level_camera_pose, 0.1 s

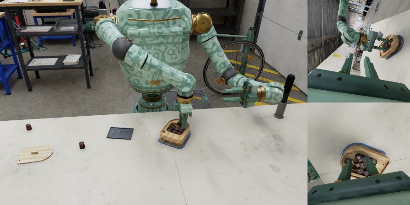R 135 692 929, 0 100 0, 11 0 -99, 38. L 313 539 922, -99 0 -12, 0 100 0, 32. Camera 756, 0 53 85, 100 0 0
R534673482500600500511500401038 L578635480401500488500600500032

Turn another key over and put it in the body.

R528670481500600500511500401038
